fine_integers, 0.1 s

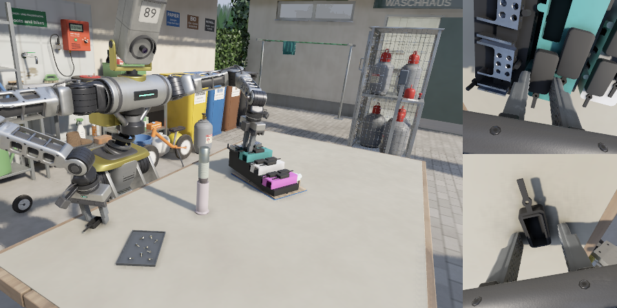R 220 -322 14, -10 25 -96, -93 -37 0, 44. L 405 276 137, -13 2 -99, 91 -40 -12, 25. Base. Camera 963 -849 526, -46 83 -32, 86 51 7
21984,-32155,1426,-24643,16631,3343,4371,40452,27566,13661,-25620,-16654,1496,2475,0,0,0

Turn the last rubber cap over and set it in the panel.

22089,-32115,1429,-24688,16674,3243,1063,40784,27768,13316,-25505,-16605,1166,23,-7,12,0
